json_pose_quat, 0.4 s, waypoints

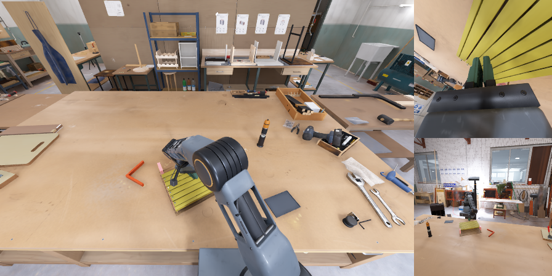R 471 228 895, -1 -45 -89, 27 86 -44, 6. Base. Camera 25 167 1507, 76 1 -65, 1 -100 0
{"arm": {"position": [0.471, 0.228, 0.895], "rotation": [0.028, 0.135, 0.963, -0.231], "gripper": 0.006}, "base": [0.000, 0.000, 0.000]}

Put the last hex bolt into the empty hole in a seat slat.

{"arm": {"position": [0.500, 0.384, 0.890], "rotation": [0.157, 0.241, 0.955, -0.073], "gripper": 0.000}}
